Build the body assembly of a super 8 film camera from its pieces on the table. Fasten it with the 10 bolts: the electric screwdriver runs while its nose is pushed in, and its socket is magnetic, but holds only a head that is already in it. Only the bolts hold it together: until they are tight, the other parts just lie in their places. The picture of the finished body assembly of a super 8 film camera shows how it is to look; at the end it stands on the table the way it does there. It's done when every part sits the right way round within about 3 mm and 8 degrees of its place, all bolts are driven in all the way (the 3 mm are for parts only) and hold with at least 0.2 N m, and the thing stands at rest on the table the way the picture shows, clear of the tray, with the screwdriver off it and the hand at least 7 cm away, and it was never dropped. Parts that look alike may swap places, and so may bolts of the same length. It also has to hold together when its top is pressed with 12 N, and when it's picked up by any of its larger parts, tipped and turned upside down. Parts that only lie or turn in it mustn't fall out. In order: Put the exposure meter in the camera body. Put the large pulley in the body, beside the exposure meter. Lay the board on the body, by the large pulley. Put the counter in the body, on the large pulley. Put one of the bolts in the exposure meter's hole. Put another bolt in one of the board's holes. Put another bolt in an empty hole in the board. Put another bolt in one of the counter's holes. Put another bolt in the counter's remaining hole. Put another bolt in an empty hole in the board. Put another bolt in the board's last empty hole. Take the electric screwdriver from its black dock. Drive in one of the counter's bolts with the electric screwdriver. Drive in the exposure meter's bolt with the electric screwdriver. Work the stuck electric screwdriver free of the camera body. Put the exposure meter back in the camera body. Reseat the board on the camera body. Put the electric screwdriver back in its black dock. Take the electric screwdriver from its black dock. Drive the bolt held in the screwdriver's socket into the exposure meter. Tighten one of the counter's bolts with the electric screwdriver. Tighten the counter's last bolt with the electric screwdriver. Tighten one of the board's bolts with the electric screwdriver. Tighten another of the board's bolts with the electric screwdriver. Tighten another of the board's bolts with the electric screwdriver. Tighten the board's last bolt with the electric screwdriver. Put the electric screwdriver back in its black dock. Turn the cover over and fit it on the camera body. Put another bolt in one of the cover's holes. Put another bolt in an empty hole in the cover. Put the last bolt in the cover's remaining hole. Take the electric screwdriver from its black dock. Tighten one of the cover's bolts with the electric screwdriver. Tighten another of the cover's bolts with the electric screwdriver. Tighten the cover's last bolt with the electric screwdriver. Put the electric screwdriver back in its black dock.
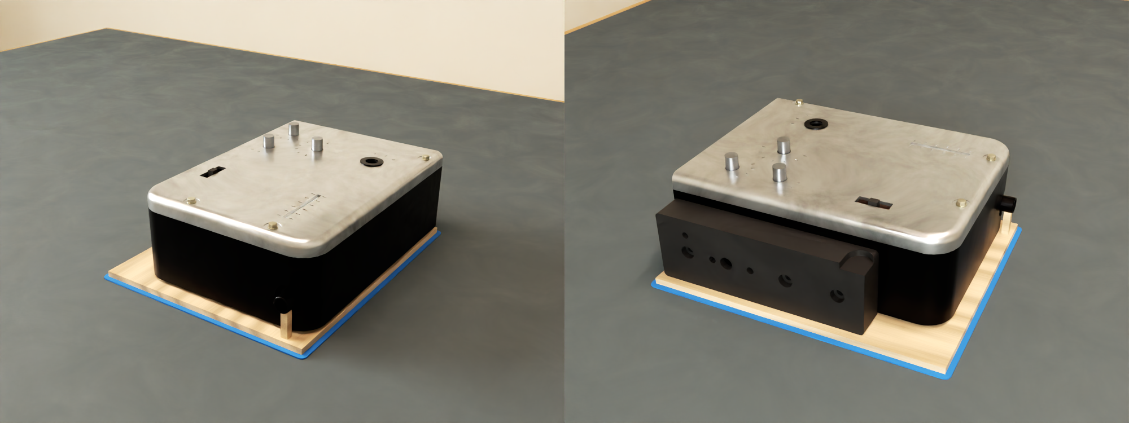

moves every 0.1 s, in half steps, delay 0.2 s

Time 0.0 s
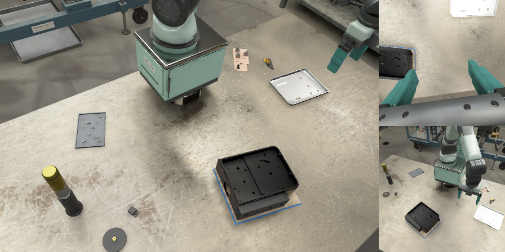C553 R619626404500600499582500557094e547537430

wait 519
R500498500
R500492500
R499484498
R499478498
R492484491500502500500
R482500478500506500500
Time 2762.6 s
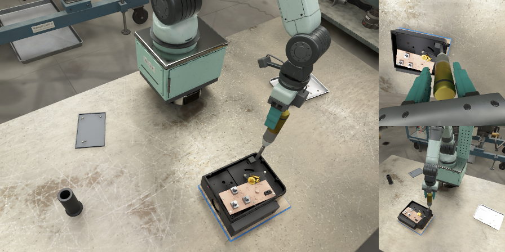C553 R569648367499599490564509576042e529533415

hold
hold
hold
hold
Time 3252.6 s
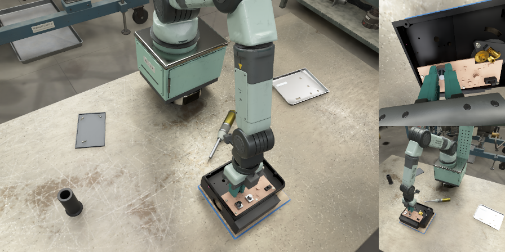C553 R548689333503599490584503554015e529562379

hold
hold
hold
hold
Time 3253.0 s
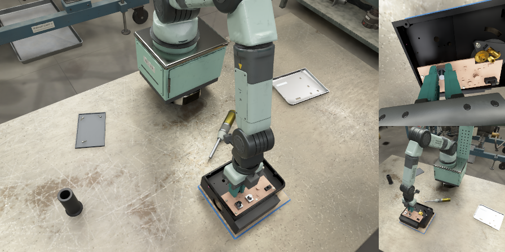C553 R548689333503599490584503554015e529562379

hold
hold
hold
hold
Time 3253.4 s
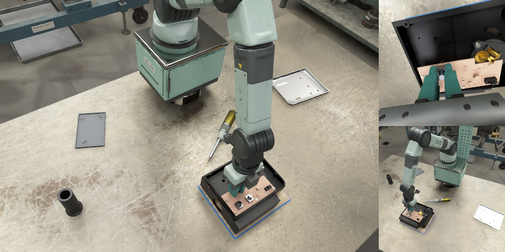C553 R548689333503599490584503554015e529562379

hold
hold
hold
hold
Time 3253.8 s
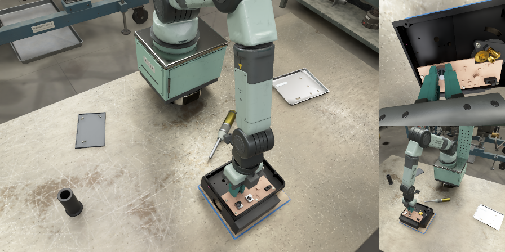C553 R548689333503599490584503554015e529562379

hold
hold
hold
hold
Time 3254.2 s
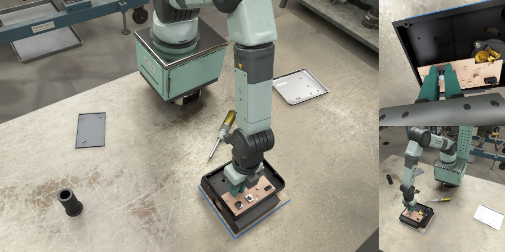C553 R548689333503599490584503554015e529562379

hold
hold
hold
hold
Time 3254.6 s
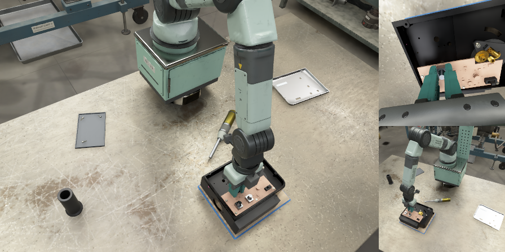C553 R548689333503599490584503554015e529562379

hold
hold
hold
hold
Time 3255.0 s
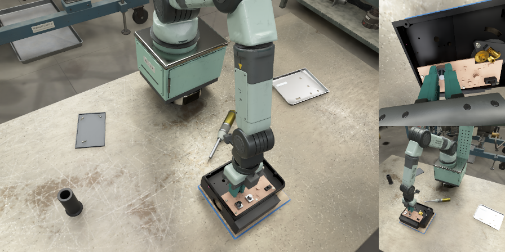C553 R548689333503599490584503554015e529562379

hold
hold
hold
hold
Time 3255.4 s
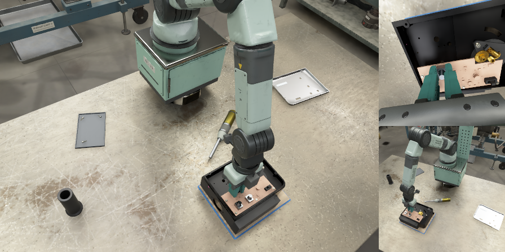C553 R548689333503599490584503554015e529562379

hold
hold
hold
hold
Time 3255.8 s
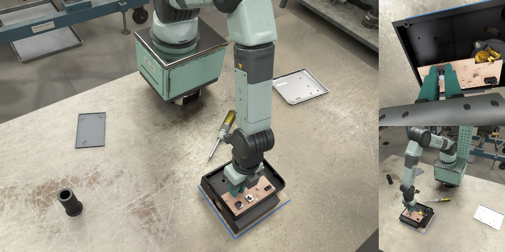C553 R548689333503599490584503554015e529562379

hold
hold
hold
hold
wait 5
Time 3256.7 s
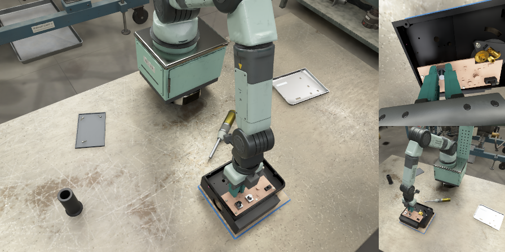C553 R548689333503599490584503554015e529562379

hold
hold
hold
hold
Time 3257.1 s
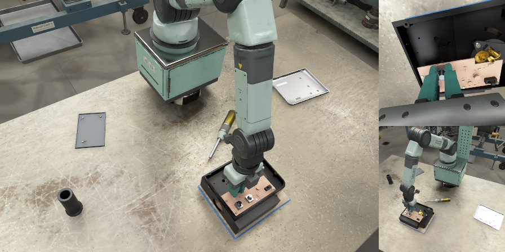C553 R548689333503599490584503554015e529562379

hold
hold
hold
hold
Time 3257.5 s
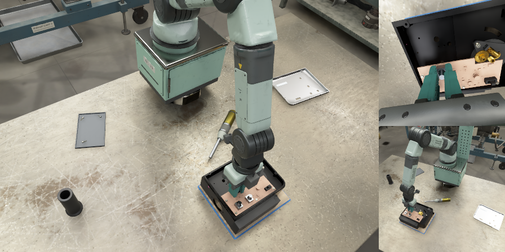C553 R548689333503599490584503554015e529562379

hold
hold
hold
hold
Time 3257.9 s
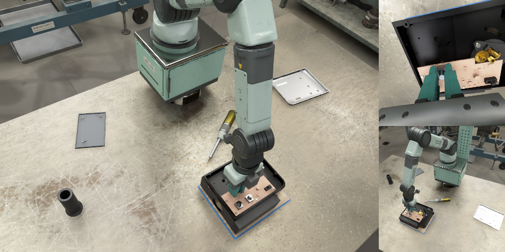C553 R548689333503599490584503554015e529562379

hold
hold
hold
hold
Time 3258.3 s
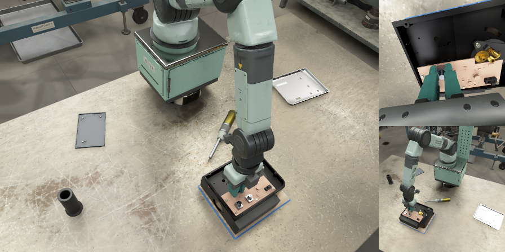C553 R548689333503599490584503554015e529562379

hold
hold
hold
hold
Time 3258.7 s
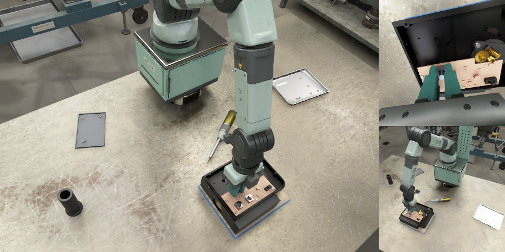C553 R548689333503599490584503554015e529562379

hold
hold
hold
hold
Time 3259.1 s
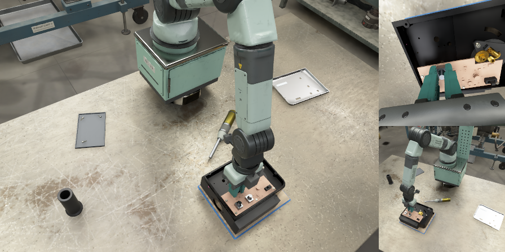C553 R548689333503599490584503554015e529562379

hold
hold
hold
hold
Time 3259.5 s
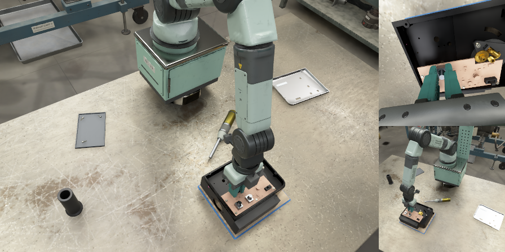C553 R548689333503599490584503554015e529562379

hold
hold
hold
hold
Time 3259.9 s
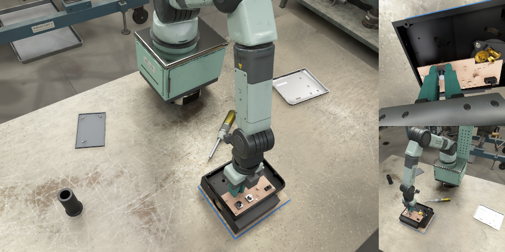C553 R548689333503599490584503554015e529562379

R500500500502500499500
hold
R500500500503500501500
R500500500503500501500
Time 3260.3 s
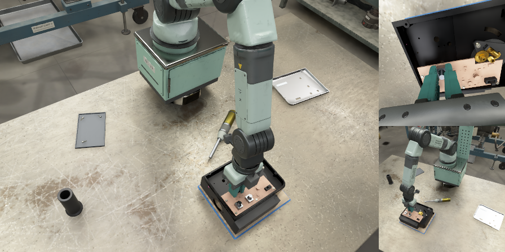C553 R548689333503599491584502554015e528562379

hold
R500502500502500499500
R500502500504500500500
hold
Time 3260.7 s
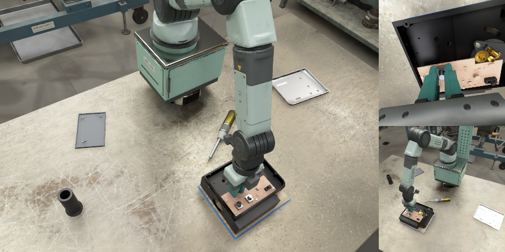C553 R548690333503600492584501555015e528563378

R500500500503500501500
R501500502503500501500
hold
hold
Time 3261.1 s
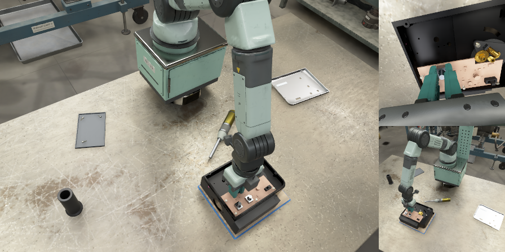C553 R548690333503600495584500554015e527564378

R500500500
hold
hold
hold
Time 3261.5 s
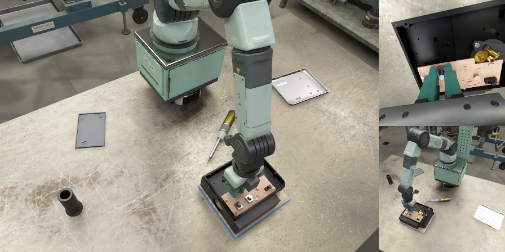C553 R548690333503600495584500554015e527564377

hold
hold
hold
hold
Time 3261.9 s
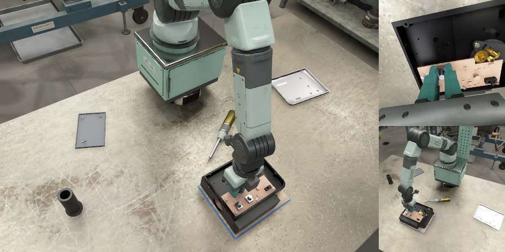C553 R548690333503600495584500554015e527564377

hold
hold
hold
hold
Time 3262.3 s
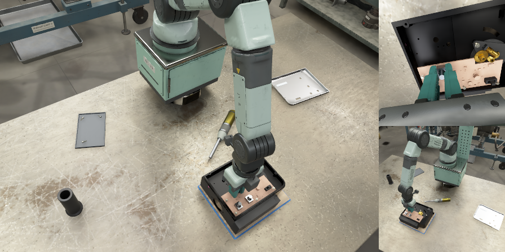C553 R548690333503600495584500554015e527564377

hold
hold
hold
hold
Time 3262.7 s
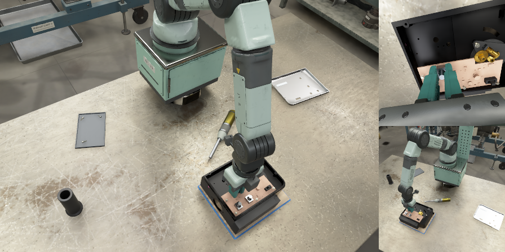C553 R548690333503600495584500554015e527564377

R500500500500500500515
R500500500500500500508
hold
hold
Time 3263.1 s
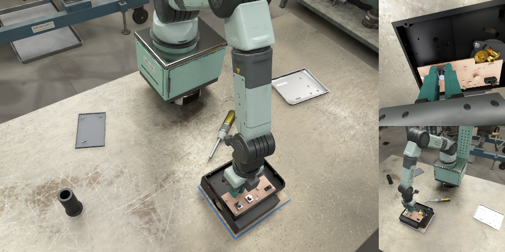C553 R548690333504600495584500554019e527564377

hold
hold
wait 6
R500500500500500500507
R500498500
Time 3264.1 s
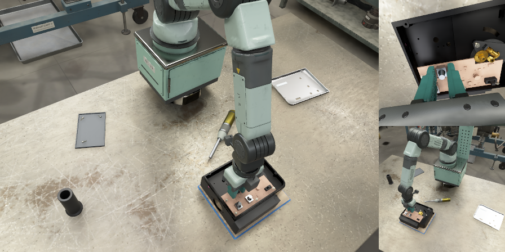C553 R548690333503600495584500554023e527564377

R500492500
R500480500
R500470500
R500462500
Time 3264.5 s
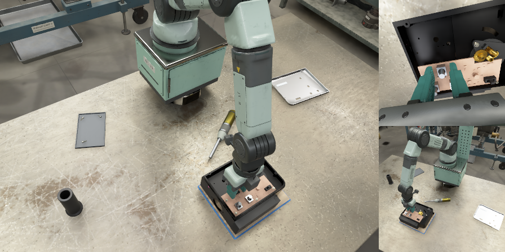C553 R548689333503600495584500554030e527563378

R500462500
R500470500
R500478500
R500488500
